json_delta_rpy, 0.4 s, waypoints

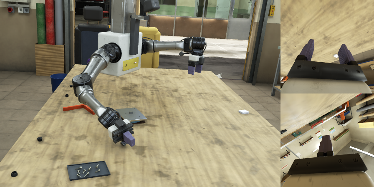R 583 -800 84, 91 -37 -20, 41 87 27, 0. L 555 -16 223, 0 0 -100, 21 98 0, 72. Base. Camera 1115 -1735 633, -45 84 -31, 87 49 6

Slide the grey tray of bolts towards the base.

{"right": {"position": {"x": -56.4, "y": -65.2, "z": -12.3}, "rotation": {"roll": -2.1, "pitch": 17.9, "yaw": -19.7}}, "left": {"position": {"x": -0.3, "y": 0.0, "z": 0.0}}}
